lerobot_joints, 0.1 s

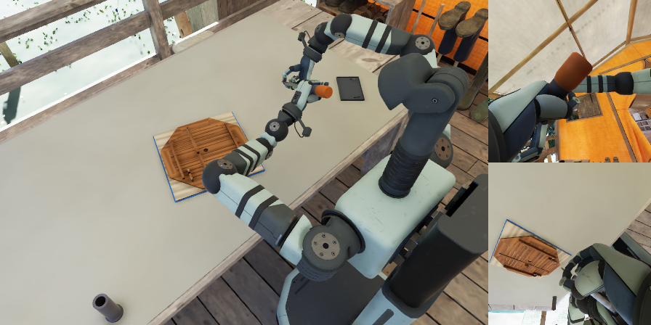R joints 128 43 62 79 54 -57 92, 559 -162 227, 38 89 -24, -42 -7 -90, 0, tips 15 33 90, 16 44 91, 6 37 59, -8 35 53. L joints 99 13 62 99 -52 -2 -54, 405 -190 287, -28 -95 -13, -41 24 -88, 0, tips 30 -53 86, 17 -31 58, 5 -30 57, -8 -29 51. Torso joints 581. Base. Camera -74 531 994, 48 -39 -79, -66 -75 -4
{"right_j1.pos": 127.7, "right_j2.pos": 43.1, "right_j3.pos": 61.6, "right_j4.pos": 79.1, "right_j5.pos": 53.6, "right_j6.pos": -56.7, "right_j7.pos": 92.4, "right_grip.pos": 0, "right_thumb_x.pos": 14.6, "right_thumb_y.pos": 33.4, "right_thumb_z.pos": 90.4, "right_index_x.pos": 15.9, "right_index_y.pos": 43.9, "right_index_z.pos": 91.5, "right_middle_x.pos": 5.8, "right_middle_y.pos": 36.9, "right_middle_z.pos": 58.7, "right_ring_x.pos": -8.3, "right_ring_y.pos": 34.6, "right_ring_z.pos": 52.5, "left_j1.pos": 98.8, "left_j2.pos": 13.4, "left_j3.pos": 62.4, "left_j4.pos": 98.7, "left_j5.pos": -51.8, "left_j6.pos": -1.9, "left_j7.pos": -53.7, "left_grip.pos": 0, "left_thumb_x.pos": 29.7, "left_thumb_y.pos": -53.4, "left_thumb_z.pos": 86.3, "left_index_x.pos": 16.7, "left_index_y.pos": -31.0, "left_index_z.pos": 58.0, "left_middle_x.pos": 4.9, "left_middle_y.pos": -30.5, "left_middle_z.pos": 57.0, "left_ring_x.pos": -7.6, "left_ring_y.pos": -28.5, "left_ring_z.pos": 51.3, "t1.pos": 580.9, "forward.pos": 0.0, "left.pos": 0.0, "turn_left.pos": 0.0}

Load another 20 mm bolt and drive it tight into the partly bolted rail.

{"right_j1.pos": 127.7, "right_j2.pos": 42.1, "right_j3.pos": 60.4, "right_j4.pos": 77.2, "right_j5.pos": 53.9, "right_j6.pos": -60.1, "right_j7.pos": 90.9, "right_grip.pos": 0, "right_thumb_x.pos": 14.6, "right_thumb_y.pos": 34.2, "right_thumb_z.pos": 90.1, "right_index_x.pos": 15.8, "right_index_y.pos": 43.1, "right_index_z.pos": 90.7, "right_middle_x.pos": 5.7, "right_middle_y.pos": 37.1, "right_middle_z.pos": 58.1, "right_ring_x.pos": -8.3, "right_ring_y.pos": 34.6, "right_ring_z.pos": 52.6, "left_j1.pos": 99.1, "left_j2.pos": 13.5, "left_j3.pos": 62.3, "left_j4.pos": 98.8, "left_j5.pos": -51.6, "left_j6.pos": -1.9, "left_j7.pos": -53.6, "left_grip.pos": 1, "left_thumb_x.pos": 28.4, "left_thumb_y.pos": -55.4, "left_thumb_z.pos": 85.2, "left_index_x.pos": 17.7, "left_index_y.pos": -38.8, "left_index_z.pos": 48.7, "left_middle_x.pos": 5.0, "left_middle_y.pos": -39.5, "left_middle_z.pos": 48.2, "left_ring_x.pos": -8.6, "left_ring_y.pos": -38.3, "left_ring_z.pos": 45.1, "t1.pos": 581.0, "forward.pos": 0.0, "left.pos": 0.0, "turn_left.pos": 0.0}
